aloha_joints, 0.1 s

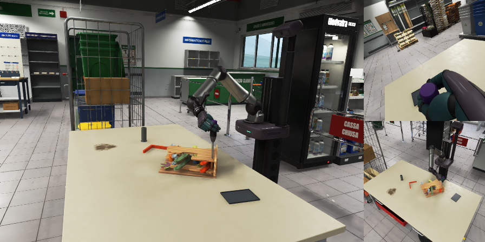R joints 13 50 40 81 43 53 -38, 534 315 256, -59 59 -55, 71 70 -1, 0, tips 17 43 121, 23 54 123, 7 54 124, -10 44 56, -22 41 51. Torso joints 643. Base. Camera 1202 1401 573, -38 -90 -22, -92 39 3
[0.231, 0.869, 0.699, 1.408, 0.756, 0.922, -0.666, 0.00, 0.017, 0.043, 0.121, 0.023, 0.054, 0.123, 0.007, 0.054, 0.124, -0.010, 0.044, 0.056, -0.022, 0.041, 0.051, 0.643, 0.000, 0.000, 0.000]

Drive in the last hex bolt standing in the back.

[0.230, 0.872, 0.697, 1.412, 0.756, 0.920, -0.664, 0.00, 0.018, 0.059, 0.114, 0.021, 0.046, 0.121, 0.006, 0.048, 0.120, -0.010, 0.043, 0.056, -0.021, 0.041, 0.051, 0.643, 0.000, 0.000, 0.000]
